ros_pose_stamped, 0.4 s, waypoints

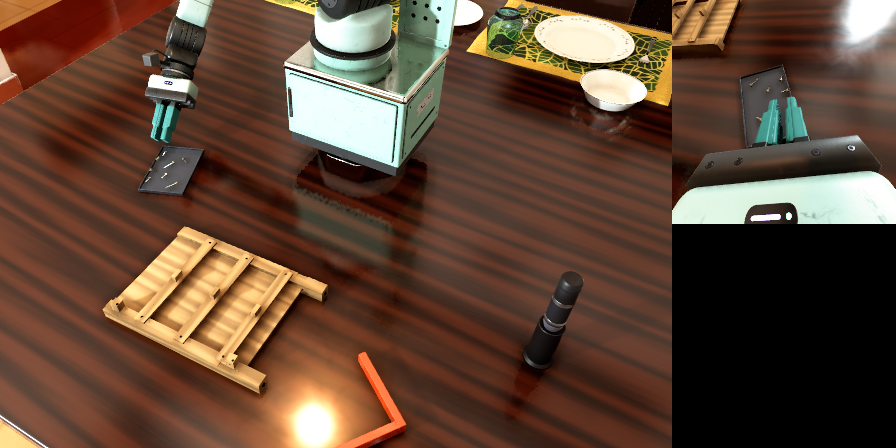R 217 -372 55, 77 20 -60, 25 -97 0, 12. Camera 919 451 813, -61 -34 -71, -49 87 0
pose: {position: {x: 0.2174, y: -0.3719, z: 0.0553}, orientation: {x: -0.887, y: -0.114, z: -0.444, w: 0.057}}
gripper: {position: 0.0118}

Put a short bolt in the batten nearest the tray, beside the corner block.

pose: {position: {x: 0.2146, y: -0.3762, z: 0.0261}, orientation: {x: -0.877, y: -0.095, z: -0.469, w: 0.048}}
